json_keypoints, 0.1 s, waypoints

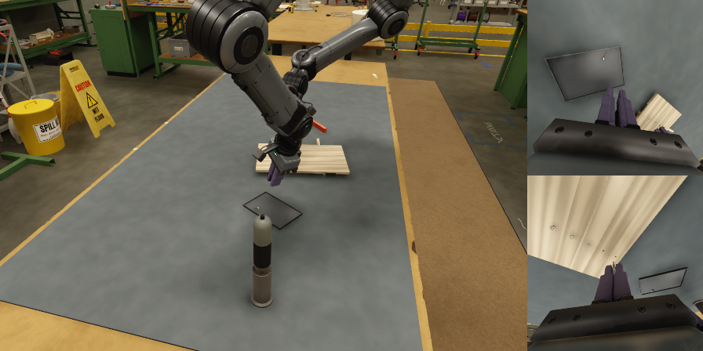R 329 38 84, 0 24 -97, -98 18 4, 6. L 240 195 84, 32 -5 -95, 86 -41 31, 9. Base. Camera -255 855 626, 53 -65 -54, -78 -63 1
{"right": {"points": [328.4, 8.7, 200.6, 341.4, 35.7, 83.7, 315.9, 40.4, 84.8]}, "left": {"points": [201.5, 201.2, 197.4, 252.1, 188.8, 88.3, 227.2, 200.7, 79.2]}, "base": [0.0, 0.0, 0.000]}

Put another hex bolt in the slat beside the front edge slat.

{"right": {"points": [342.2, 16.6, 178.4, 356.1, 28.5, 59.4, 337.3, 35.2, 59.6]}, "left": {"points": [209.0, 205.9, 181.8, 250.3, 222.1, 69.3, 228.9, 242.4, 68.3]}, "base": [0.0, 0.1, -0.001]}
